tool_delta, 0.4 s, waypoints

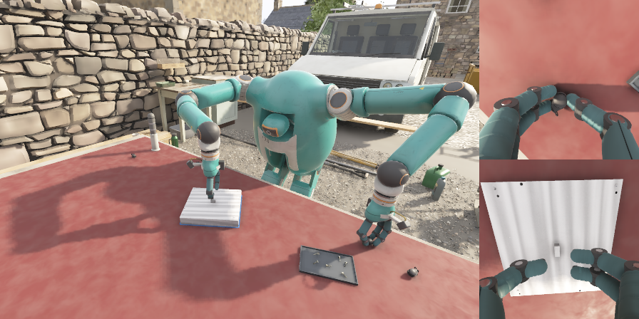R -88 483 734, 2 100 5, 4 -5 100, 26, tips 0 -23 129, 12 21 131, -12 21 131. L 415 535 564, 0 100 0, -94 0 -34, 13, tips 0 17 145, 12 -11 146, -12 -15 146. Base. Camera 1312, 1 43 90, 100 -2 0

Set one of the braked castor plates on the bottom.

R500500500500500500499t500500500i500499500m500501500 L500499477500500500487t500492497i500504498m500509497
